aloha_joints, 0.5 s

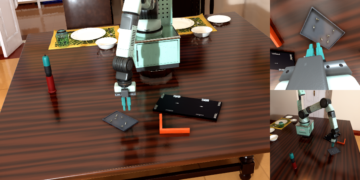R joints 16 56 -9 99 18 26 -28, 458 -222 59, 1 0 -100, -17 -99 0, 12. Camera 1885 -324 947, -87 9 -49, 14 99 -6
[0.278, 0.971, -0.165, 1.732, 0.321, 0.462, -0.495, 0.13]

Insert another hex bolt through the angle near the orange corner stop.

[0.354, 1.073, -0.113, 1.589, 0.213, 0.487, -0.685, 0.13]
